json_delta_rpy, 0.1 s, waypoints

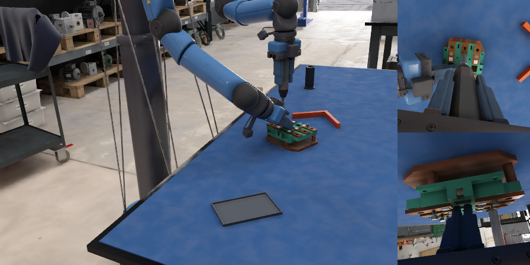R 489 -63 64, 35 71 -61, -90 43 -1, 4. L 459 -27 200, 0 0 -100, 49 87 0, 31. Base. Camera 852 -1228 559, -47 79 -39, 87 49 -6

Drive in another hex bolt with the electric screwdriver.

{"right": {"position": {"x": -2.8, "y": 0.3, "z": -5.8}, "rotation": {"roll": -0.5, "pitch": 0.5, "yaw": 0.1}, "grip": 0.07}, "left": {"position": {"x": 1.7, "y": 1.0, "z": -6.0}, "rotation": {"roll": 0.1, "pitch": 0.0, "yaw": 0.0}, "grip": 0.00}, "base": {"forward": 0.1, "left": -0.6, "turn_left": 0.0}}
